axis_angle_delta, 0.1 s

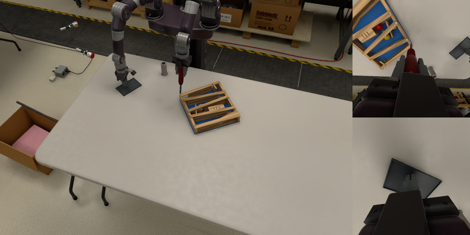R 453 -273 20, 0 0 -100, -100 -9 0, 2. L 493 137 265, 1 -7 -100, -10 -99 7, 34. Base. Camera 1620 533 1372, -58 -23 -78, -32 95 -4

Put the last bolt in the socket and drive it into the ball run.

right position: -0.4 0.8 1.8; rotation: 0.98 0.16 0.13 1.9; gripper: 0.0
left position: -2.9 -2.7 0.1; rotation: -0.98 0.16 -0.08 9.2; gripper: 2.5
base: 0.0 0.0 0.0
